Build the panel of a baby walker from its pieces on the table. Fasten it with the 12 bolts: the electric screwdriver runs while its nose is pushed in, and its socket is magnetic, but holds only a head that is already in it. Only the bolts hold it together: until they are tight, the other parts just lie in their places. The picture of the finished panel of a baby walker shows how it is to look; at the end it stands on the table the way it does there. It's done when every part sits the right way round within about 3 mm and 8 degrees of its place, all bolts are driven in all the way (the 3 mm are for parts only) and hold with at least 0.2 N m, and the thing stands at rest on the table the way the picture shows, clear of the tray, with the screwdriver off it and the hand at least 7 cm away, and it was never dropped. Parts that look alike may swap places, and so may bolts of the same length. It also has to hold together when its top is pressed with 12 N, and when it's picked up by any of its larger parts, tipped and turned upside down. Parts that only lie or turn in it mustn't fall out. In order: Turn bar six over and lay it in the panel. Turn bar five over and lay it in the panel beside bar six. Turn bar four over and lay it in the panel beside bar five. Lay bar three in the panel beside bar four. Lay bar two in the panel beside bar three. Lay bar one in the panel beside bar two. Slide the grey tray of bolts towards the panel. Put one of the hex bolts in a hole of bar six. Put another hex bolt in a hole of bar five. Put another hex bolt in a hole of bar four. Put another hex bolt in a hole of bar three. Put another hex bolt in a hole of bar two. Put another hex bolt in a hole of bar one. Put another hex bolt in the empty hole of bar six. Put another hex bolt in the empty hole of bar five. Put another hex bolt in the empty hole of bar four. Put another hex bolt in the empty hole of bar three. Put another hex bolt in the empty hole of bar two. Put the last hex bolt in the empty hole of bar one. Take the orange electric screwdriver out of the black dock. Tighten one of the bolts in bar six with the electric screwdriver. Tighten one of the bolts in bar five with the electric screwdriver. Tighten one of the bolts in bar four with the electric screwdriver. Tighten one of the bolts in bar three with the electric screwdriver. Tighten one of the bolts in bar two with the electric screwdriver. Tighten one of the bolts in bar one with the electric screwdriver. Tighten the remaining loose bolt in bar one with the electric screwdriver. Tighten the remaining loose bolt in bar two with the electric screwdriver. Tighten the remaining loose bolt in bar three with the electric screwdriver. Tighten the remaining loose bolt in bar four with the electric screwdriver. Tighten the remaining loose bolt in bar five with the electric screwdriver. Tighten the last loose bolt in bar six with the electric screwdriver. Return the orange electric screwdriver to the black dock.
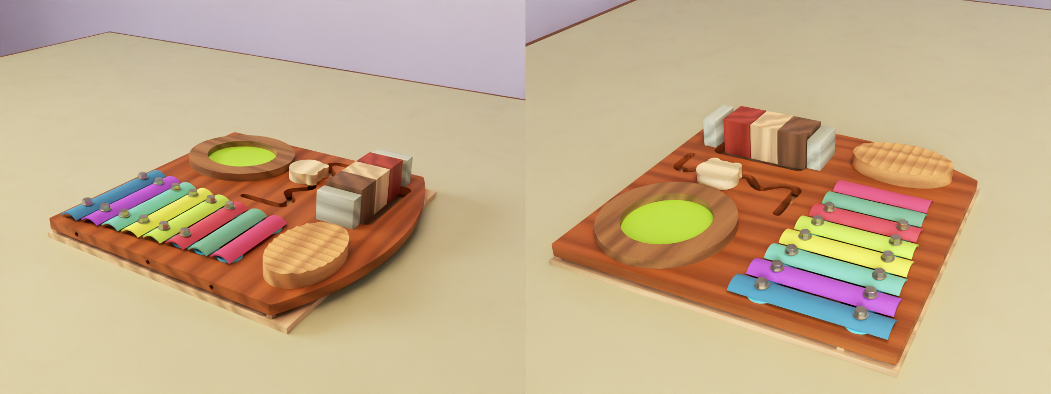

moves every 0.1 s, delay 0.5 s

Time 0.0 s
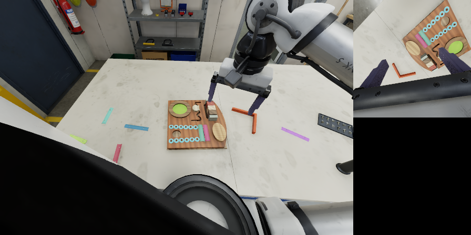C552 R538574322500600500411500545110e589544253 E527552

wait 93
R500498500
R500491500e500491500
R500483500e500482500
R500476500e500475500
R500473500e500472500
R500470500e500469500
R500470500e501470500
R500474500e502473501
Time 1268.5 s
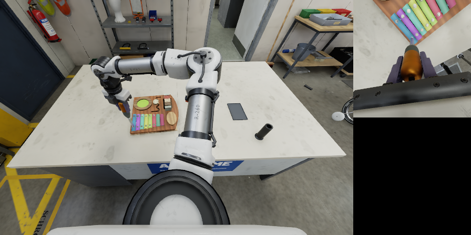C552 R432625362501600500594499466034e517552337 E500552

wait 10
R501502502
R501500502
R501499502
R501499502
R500500501
R500500500
R499500498
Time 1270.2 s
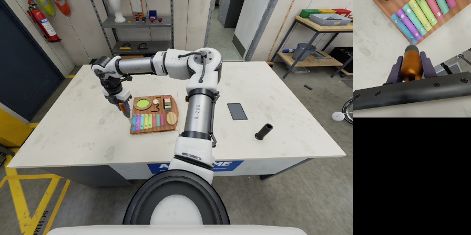C552 R432625363501600500594499466034e517552337 E500552

R499500498
R499500498
hold
hold
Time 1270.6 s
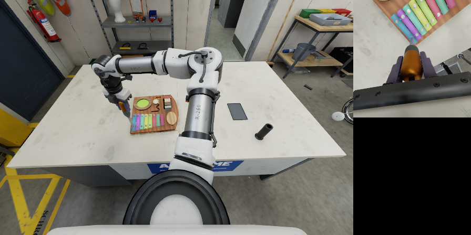C552 R432625363501600500594499466034e517552336 E500552

hold
hold
hold
hold
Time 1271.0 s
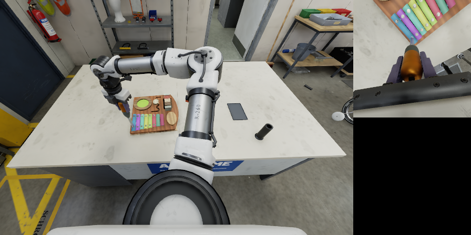C552 R431625362501600501594499466034e517552336 E500552

R500501499
R500502500
hold
R500503500
R500504500
R500504500
R500504500
R500505500
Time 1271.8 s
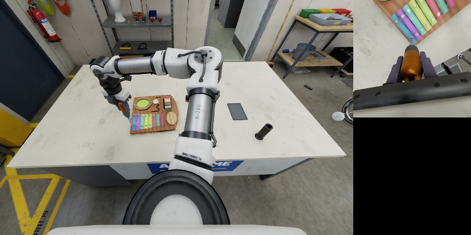C552 R431625362501600501594499466034e517552336 E500552

hold
R499505499
hold
R500505499
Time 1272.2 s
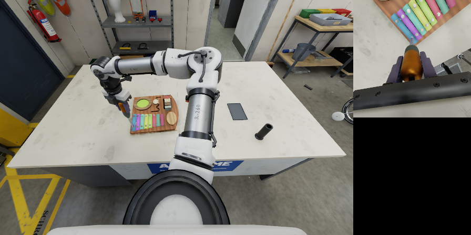C552 R432625362501600501594499466034e517552337 E500552

hold
R500500500500500500500
R500500500499500500500
R500501500
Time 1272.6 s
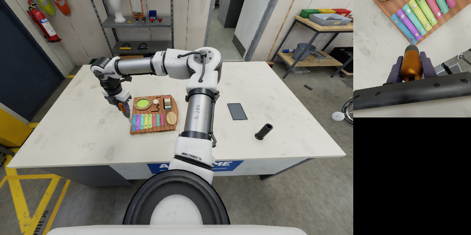C552 R431626362502600501594499466034e516552337 E500552

hold
hold
hold
hold
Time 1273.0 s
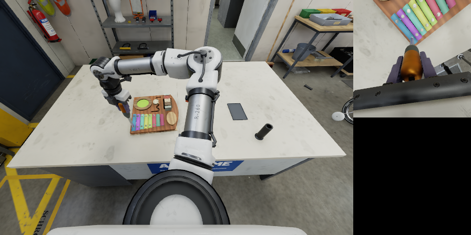C552 R431625362502600501594499466034e517552336 E500552

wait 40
R500501499
R499495499499500501500
R499490498
R498491496
R497494493
hold
hold
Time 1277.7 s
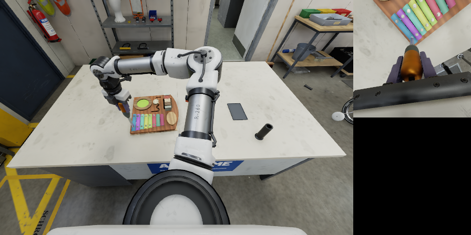C552 R431625362501600501594499466034e517551336 E500552

hold
hold
hold
hold
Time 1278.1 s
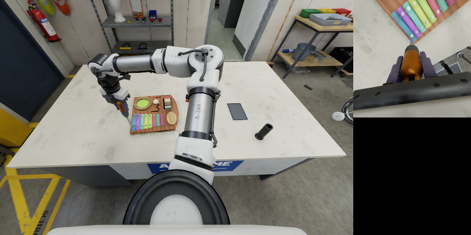C552 R430622360501600500594500466034e517550336 E500552

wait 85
R501499501
R502499503
R503499504
R503499505
R504499505
R504499505
R503499505
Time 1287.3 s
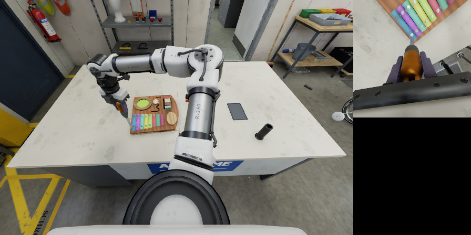C552 R431622360501600500594500466034e517550336 E500552

R503499505
R503500505
R503500505
R502501504
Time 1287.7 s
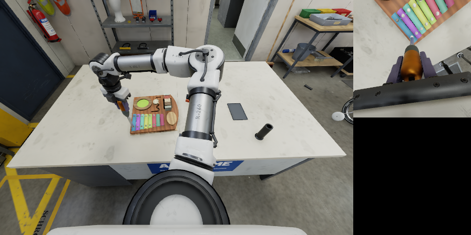C552 R432622362501600500594500466034e518551336 E500552

R501502503
R500504501
R500505500
R500505500
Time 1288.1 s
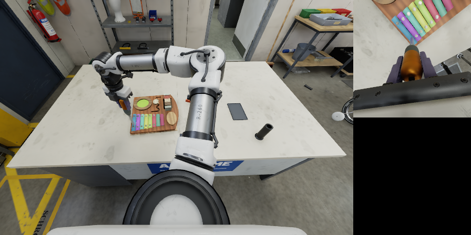C552 R433622364501600500594500466034e518551336 E500552

R499503500
R499501499
hold
R500499498
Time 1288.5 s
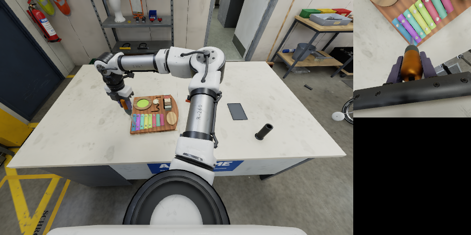C552 R434624365501600500594499466034e518552336 E500552

hold
R499499498
R499498498
R499498498
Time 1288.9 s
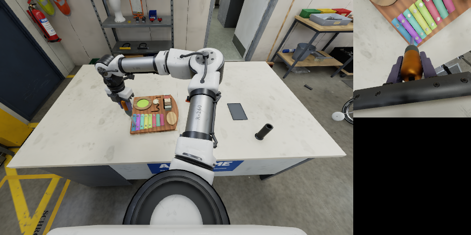C552 R434625365501600500594499466034e518553336 E500552

R499498498
R498499498
hold
hold
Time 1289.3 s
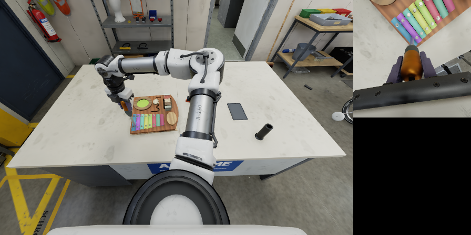C552 R433625364501600500594499465034e518552336 E500552

hold
hold
hold
hold
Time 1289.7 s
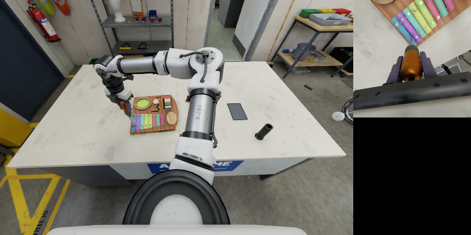C552 R433625364501600500594499466034e518552336 E500552

hold
hold
hold
hold
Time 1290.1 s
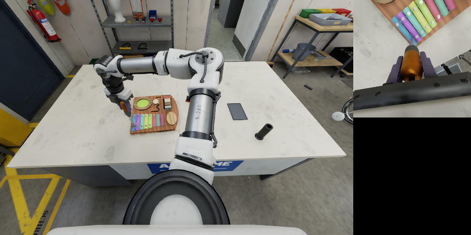C552 R433625364501600500594500466034e518552336 E500552

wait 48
R500498500
R500494499
R499489498
R498490494
R497493491
R496497490
R496499491
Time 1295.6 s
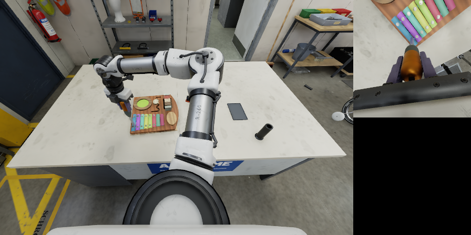C552 R433625364501600500594499466034e518552336 E500552

R497499494
hold
hold
hold
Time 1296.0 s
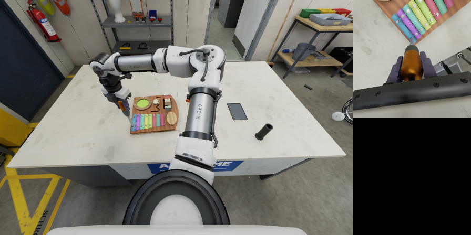C552 R432622361501600500594500466034e518550336 E500552

hold
hold
hold
hold
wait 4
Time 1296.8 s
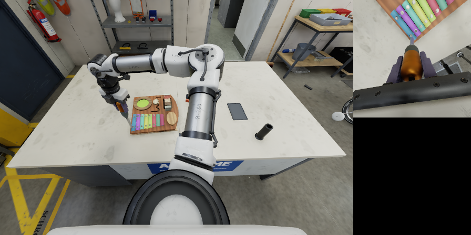C552 R431622359501600500594500466034e517550336 E500552

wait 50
R500500500
R500501503
R500503506
R501504506
R501504504
R501502502
hold
R500499500
hold
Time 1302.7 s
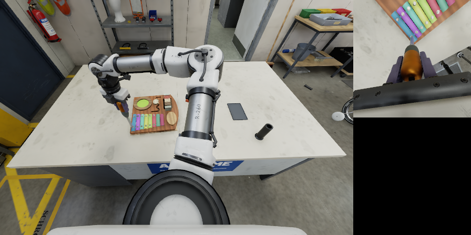C552 R431623361501600500594499466034e517551336 E500552

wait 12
R500500500
hold
R501500500
R500500499
R500500499
hold
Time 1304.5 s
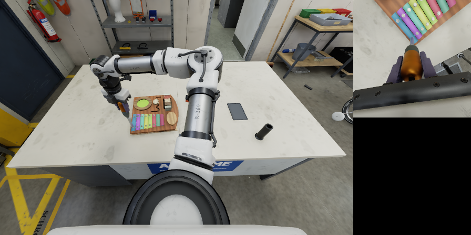C552 R431624362501600500594500466034e517551336 E500552

R501501500
hold
R500499500
hold
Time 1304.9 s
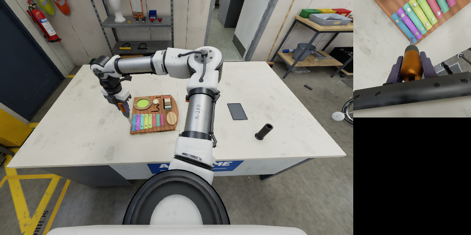C552 R431625362500600500594500466034e517552336 E500552

hold
hold
hold
hold
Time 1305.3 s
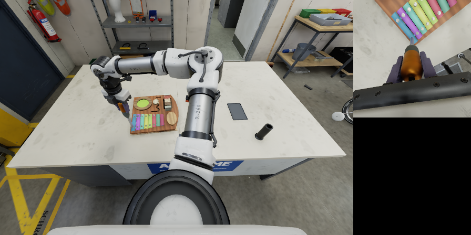C552 R431625362500600500594500466034e517552336 E500552

hold
hold
hold
hold
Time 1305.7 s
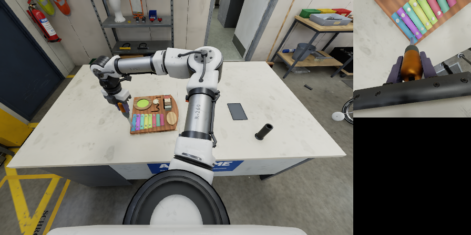C552 R431625362501600500594500466034e517552336 E500552

hold
hold
hold
hold
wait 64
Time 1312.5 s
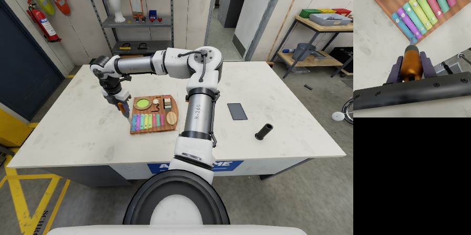C552 R431625362501600500594500466034e517552336 E500552

hold
hold
hold
hold
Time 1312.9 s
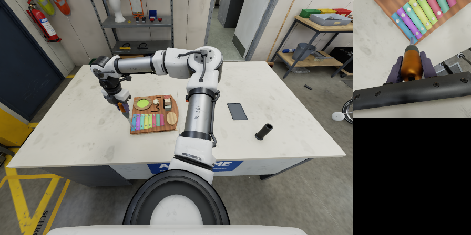C552 R431625362501600500594500466034e517552336 E500552

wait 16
R500500500
R500501500
hold
R501500500
R502500500
hold
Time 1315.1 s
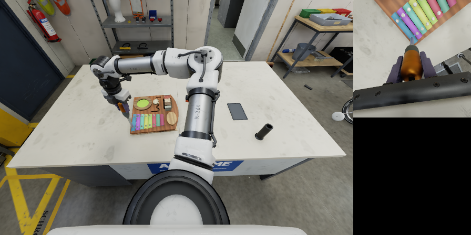C552 R431625362500600500594500466034e517552336 E500552

hold
R501501501
hold
hold
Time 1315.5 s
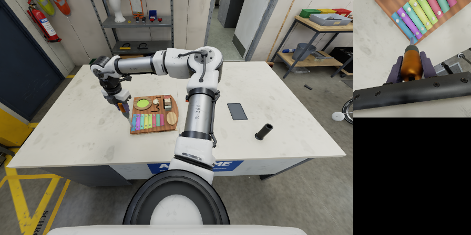C552 R431625362500600500594500466034e517552336 E500552

hold
hold
hold
hold
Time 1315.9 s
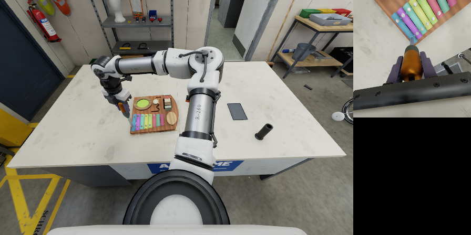C552 R431625362500600500594500466034e518552336 E500552

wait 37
R501501500
hold
hold
hold
hold
R501501501
hold
R502500501
hold
R501500500
hold
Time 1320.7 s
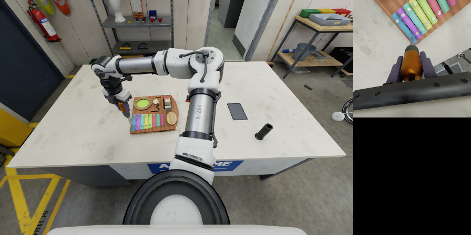C552 R432625362500600500594500466034e518552336 E500552

R499499499
hold
hold
hold
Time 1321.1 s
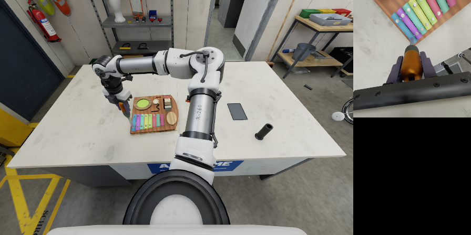C552 R432624362500600500594500466034e518552336 E500552

hold
hold
hold
hold
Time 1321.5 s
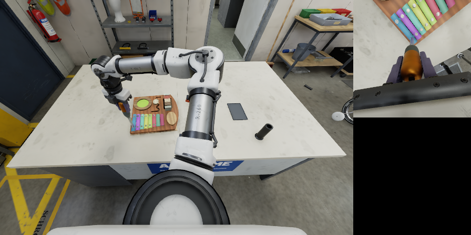C552 R432624362501600500594499466034e518551336 E500552

hold
hold
hold
hold
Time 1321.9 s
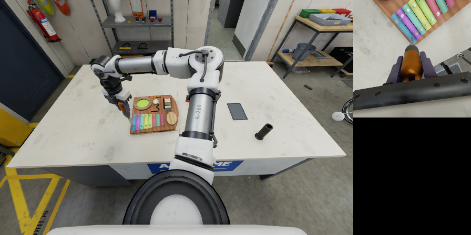C552 R432624362501600500594499466034e518551336 E500552

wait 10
R500496499
R500493498
R498493495
R497496493
R497499494
hold
hold
hold
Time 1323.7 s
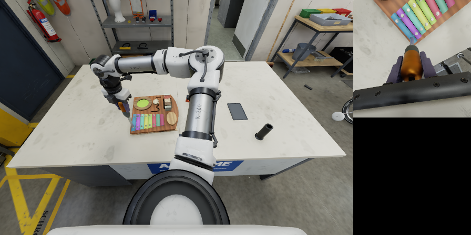C552 R432623361501600500594500466034e518550336 E500552

hold
hold
hold
hold
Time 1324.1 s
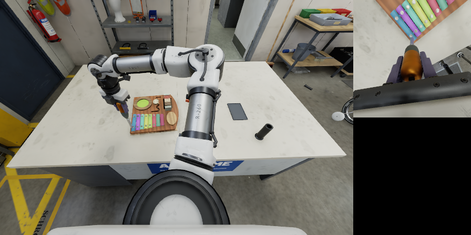C552 R431623359501600500594500466034e517550336 E500552

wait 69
R499499501
R496499502
R495499503
R494499503
R495499503
R496501502
R498503502
R499504501
R500504500
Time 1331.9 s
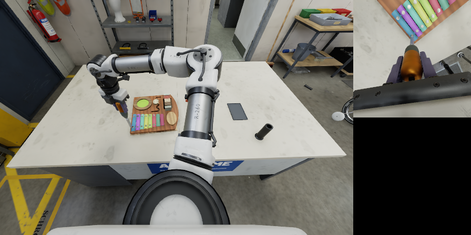C552 R429623360501600500594499466034e515551336 E500552

R500503500
R501501500
R502500500
R502499500
